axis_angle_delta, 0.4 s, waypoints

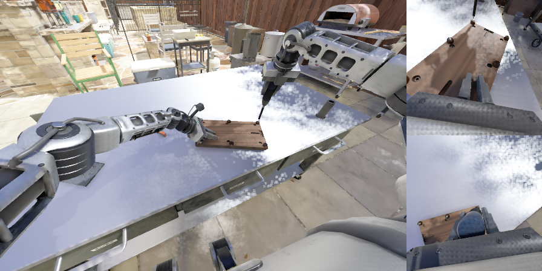R 542 -447 194, 30 -13 -95, -41 -91 0, 34. L 509 -196 42, -3 -79 -62, -100 4 0, 14. Base. Head -18 45. Camera 117 -25 467, 67 -21 -71, -30 -95 0

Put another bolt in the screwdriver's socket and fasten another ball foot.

right position: 0.1 0.2 -0.8; gripper: 2.4
left position: -0.1 0.1 -0.3; rotation: 0.98 0.00 -0.19 0.3
base: 0.0 0.0 0.0
